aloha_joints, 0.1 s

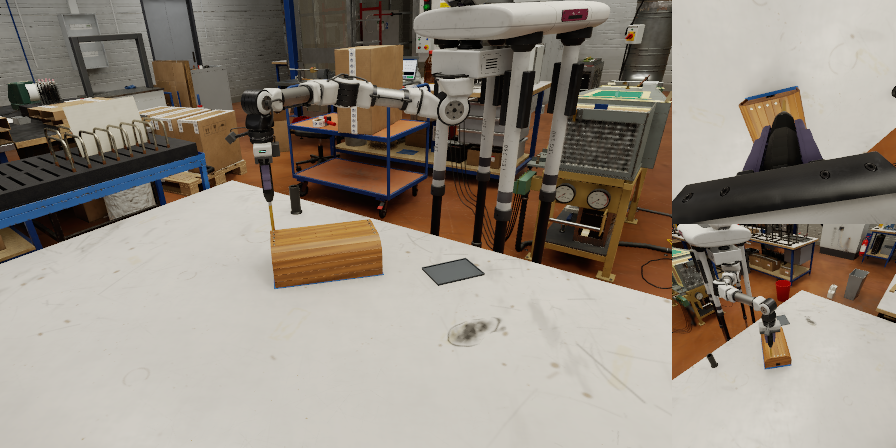R joints 35 102 -94 58 -78 93 47, 894 -62 267, 0 -1 -100, -40 -91 0, 31. Torso joints 675. Base. Camera 1323 1011 661, -47 -77 -42, -84 54 -5
[0.606, 1.778, -1.642, 1.015, -1.360, 1.619, 0.824, 0.28, 0.675, 0.000, 0.000, 0.000]

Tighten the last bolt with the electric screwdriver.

[0.605, 1.777, -1.642, 1.014, -1.361, 1.617, 0.824, 0.00, 0.675, 0.000, 0.000, 0.000]
